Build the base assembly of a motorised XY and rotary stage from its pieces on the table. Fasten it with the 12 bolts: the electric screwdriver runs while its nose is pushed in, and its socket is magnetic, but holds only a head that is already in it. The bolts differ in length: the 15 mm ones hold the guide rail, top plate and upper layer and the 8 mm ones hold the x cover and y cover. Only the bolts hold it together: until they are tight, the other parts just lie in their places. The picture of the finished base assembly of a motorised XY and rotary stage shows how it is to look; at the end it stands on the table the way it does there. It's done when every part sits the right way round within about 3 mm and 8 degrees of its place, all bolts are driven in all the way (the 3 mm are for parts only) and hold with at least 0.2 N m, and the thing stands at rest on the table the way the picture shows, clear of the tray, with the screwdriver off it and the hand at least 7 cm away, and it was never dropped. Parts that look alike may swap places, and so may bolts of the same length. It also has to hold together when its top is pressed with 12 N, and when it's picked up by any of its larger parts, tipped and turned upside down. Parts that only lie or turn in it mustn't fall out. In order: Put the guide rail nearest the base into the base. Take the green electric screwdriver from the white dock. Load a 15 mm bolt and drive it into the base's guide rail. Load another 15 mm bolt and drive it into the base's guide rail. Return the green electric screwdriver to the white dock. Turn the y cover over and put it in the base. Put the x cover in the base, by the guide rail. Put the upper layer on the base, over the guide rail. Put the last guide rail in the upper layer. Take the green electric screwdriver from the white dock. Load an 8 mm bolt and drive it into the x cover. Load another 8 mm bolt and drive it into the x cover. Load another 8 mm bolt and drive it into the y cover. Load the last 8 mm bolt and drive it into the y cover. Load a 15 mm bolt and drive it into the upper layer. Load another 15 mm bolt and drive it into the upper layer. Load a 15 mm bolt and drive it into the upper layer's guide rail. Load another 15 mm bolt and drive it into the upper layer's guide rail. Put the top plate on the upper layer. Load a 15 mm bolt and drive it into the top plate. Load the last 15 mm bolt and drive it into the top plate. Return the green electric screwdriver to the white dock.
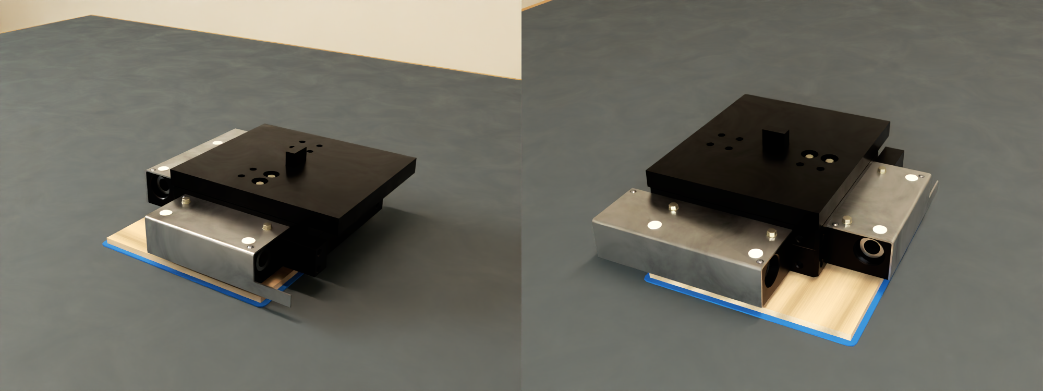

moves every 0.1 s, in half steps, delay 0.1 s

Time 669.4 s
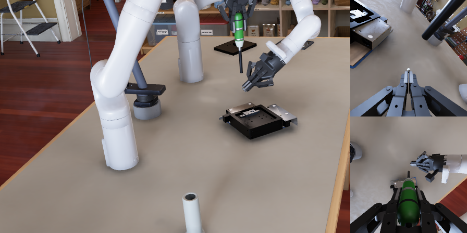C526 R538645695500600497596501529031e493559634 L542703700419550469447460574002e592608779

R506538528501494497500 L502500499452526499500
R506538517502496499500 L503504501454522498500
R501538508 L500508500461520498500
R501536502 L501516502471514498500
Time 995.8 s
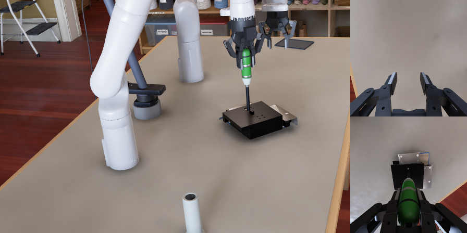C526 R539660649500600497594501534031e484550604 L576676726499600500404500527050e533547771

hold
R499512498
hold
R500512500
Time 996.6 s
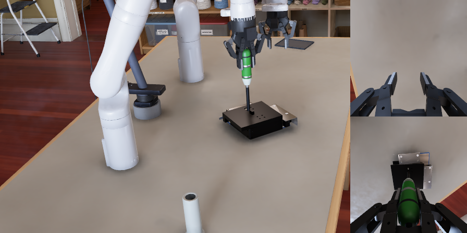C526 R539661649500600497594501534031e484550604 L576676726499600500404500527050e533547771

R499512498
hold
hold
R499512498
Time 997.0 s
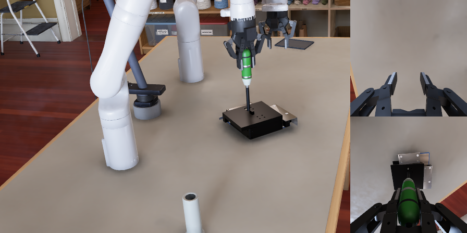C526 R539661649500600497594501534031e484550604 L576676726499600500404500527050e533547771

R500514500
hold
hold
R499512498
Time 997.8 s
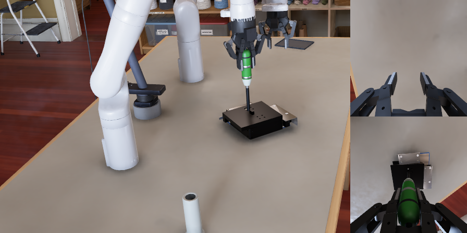C526 R539661649500600497594501534031e484550604 L576676726499600500404500527050e533547771

hold
hold
hold
hold
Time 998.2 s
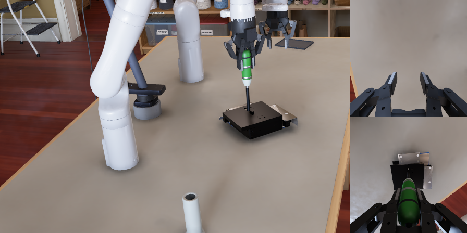C526 R539661649500600497594501534031e484550604 L576676726499600500404500527050e533547771

R499514498
hold
hold
R500514500
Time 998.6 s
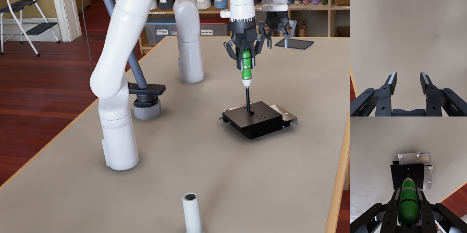C526 R539661649500600497594501534031e484550604 L576676726499600500404500527050e533547771

hold
hold
hold
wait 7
Re493496511
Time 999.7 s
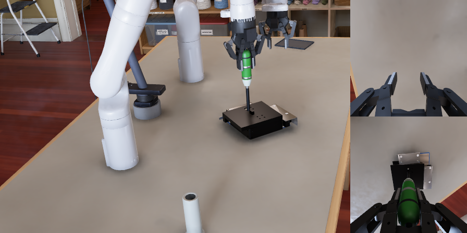C526 R539661649500600497594501534031e484550604 L576676726499600500404500527050e533547771

hold
hold
hold
hold
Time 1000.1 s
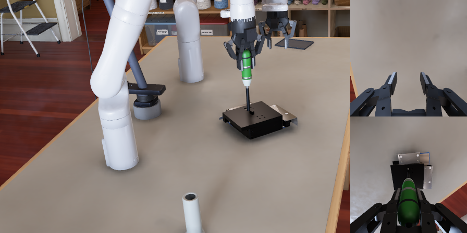C526 R539661649500600497594501534031e483550605 L576676726499600500404500527050e533547771

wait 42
R500512500
R499502498
R499488498501502497500
R497468493501504497500
R495452487499510498500 L500498500
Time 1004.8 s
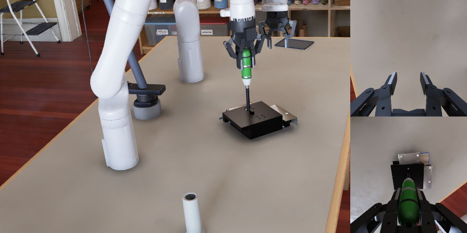C526 R538660648500600498594500533031e481549604 L576676726499600500404500527050e533547771

R490438469500520500500
R483442449501532502500
R475452424500542500500
R468462410500550500500
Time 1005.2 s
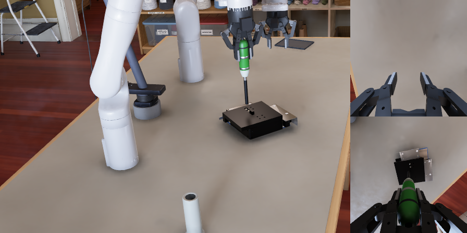C526 R536649640500600498599500516031e469544602 L576676726499600500404500527050e533547771

R462476399502554499500
R460482395503554501500
R460484395501552502500
R461482393500554500500
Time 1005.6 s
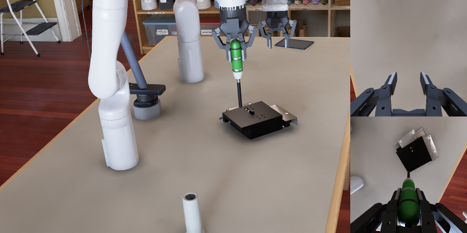C526 R528644620500600499598500479031e454540602 L576676726499600499404500527050e533547771

R461480391500554500500
R461480393500554500500
R460484395501554502500
R460488395501554502500
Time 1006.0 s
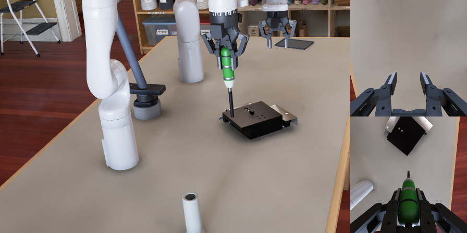C526 R521641600500600499585500447031e445539603 L576676726499600499404500527050e533547771

R460488395501552502500
R462486395498552501500
R464484394498554501500
R465484396498554501500
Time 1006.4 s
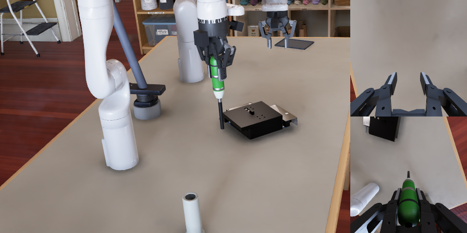C526 R513638579499600500559501419031e441539604 L576676726499600500404500527050e533547771

R465484396501554502500
R466484393501554502500
R462486390499554503500
R461486391498552501500
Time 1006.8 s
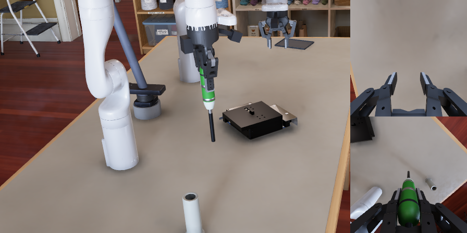C526 R505635557499600501523501403031e444539601 L576676726499600500404500527050e533547771

R459486392498552501500
R458486394500554500500
R458494400499552503500
R460504406499550503500
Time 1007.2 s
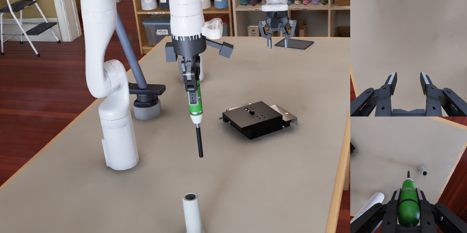C526 R497632534499600501484501401031e448541593 L576676726499600500404500527050e533547771

R468524420498544501500
R476538436498536501500
R488552462498522501500
R495556482498512501500
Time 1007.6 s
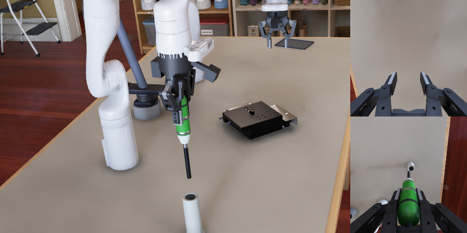C526 R490638516498600502452501412031e454544582 L576676726499600500404500527050e533547771

R499556496
R502554499
R503556501
R503558503
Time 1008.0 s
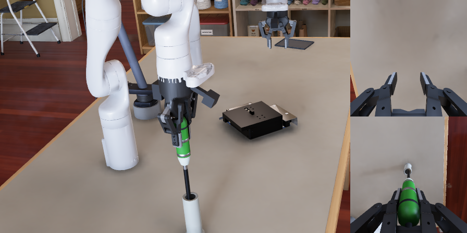C526 R489648515498600501449500414031e455545580 L576676726499600500404500527050e533547771

R503556501
R502554499
R502548499
R501536497
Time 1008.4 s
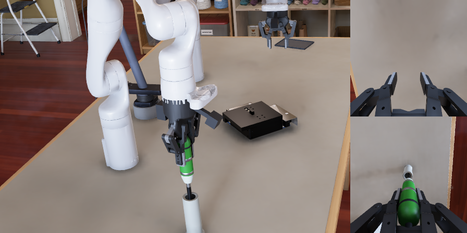C526 R490661515498600501449500414031e458547576 L576676726499600500404500527050e533547771

R499522498
R500510500
hold
hold
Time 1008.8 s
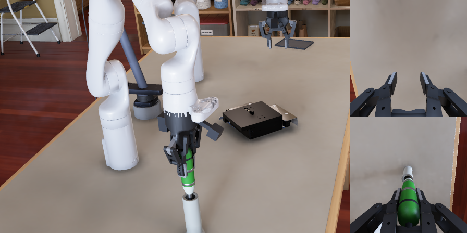C526 R490667514498600501449500414031e459548574 L576676726499600500404500527050e533547771

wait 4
R498500501
R498508505
R497514508
R498514507
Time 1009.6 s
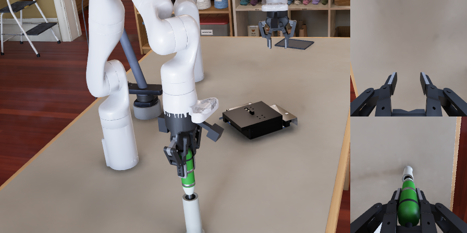C526 R490667515498600501449500414031e459548574 L576676726499600500404500527050e533547771

R500512504
R499512503
R498512501
R500508500
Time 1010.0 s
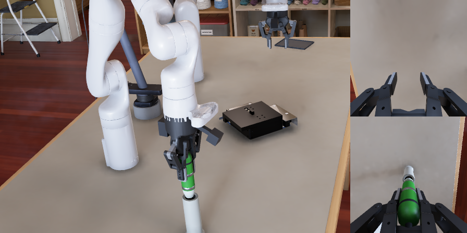C526 R489671516498600501449500414031e460548573 L576676726499600500404500527050e533547771

R500506500
hold
hold
hold
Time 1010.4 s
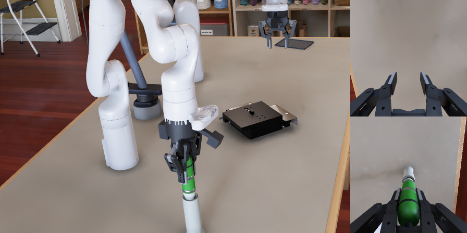C526 R489672516498600501449500414031e460548573 L576676726499600500404500527050e533547771

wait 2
R498500501
R498504501
R498506501
R498506501
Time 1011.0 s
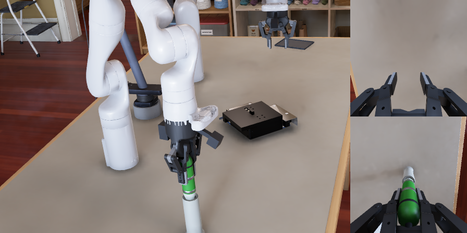C526 R490673516499600500449500414031e460548573 L576676726499600500404500527050e533547771

hold
hold
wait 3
R496504501503500501519
hold
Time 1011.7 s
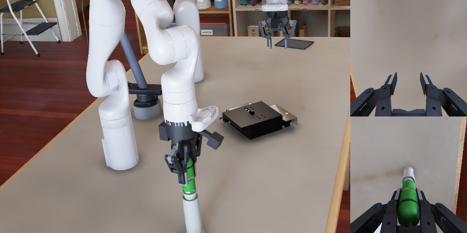C526 R490673515499600501449500414031e460548573 L576676726499600500404500527050e533547771

hold
hold
hold
hold
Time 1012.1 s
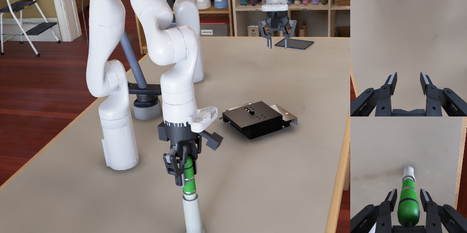C526 R489673516498600502449500414050e460548572 L576676726499600500404500527050e533547771

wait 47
R501500502
R503496501
R502482499
R501464497
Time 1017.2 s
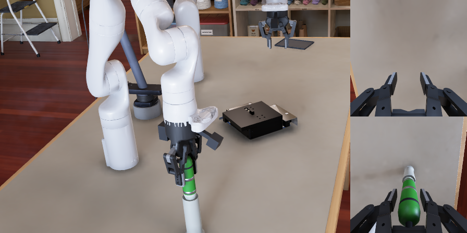C526 R489673516498600502449501414050e460548572 L576676726499600500404500527050e533547771

R499450498
R499444498
R499438498
R500438500
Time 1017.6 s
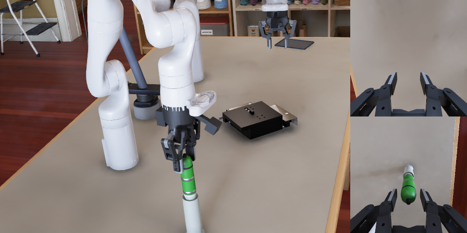C526 R489662516498600501449500414050e458547576 L576676726499600500404500527050e533547771

R500442500
R500448500
R500462500
R502476499
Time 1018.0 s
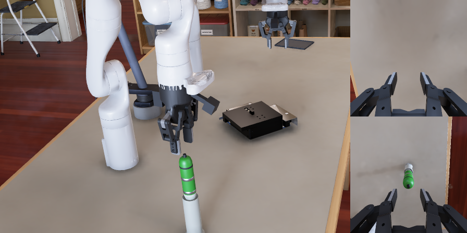C526 R489649516498600501449500414050e455544581 L576676726499600500404500527050e533547771

R502492499
hold
hold
hold
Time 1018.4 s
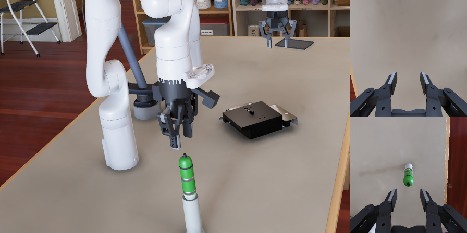C526 R489648516498600502449500414050e455545580 L576676726499600500404500527050e533547771

hold
hold
hold
hold
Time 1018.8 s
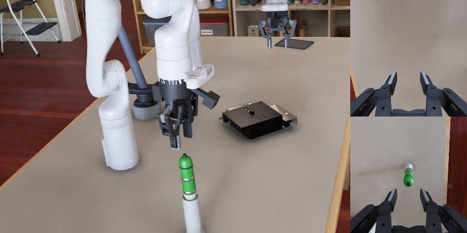C526 R489648516498600502449500414050e455545580 L576676726499600500404500527050e533547771

hold
hold
hold
hold
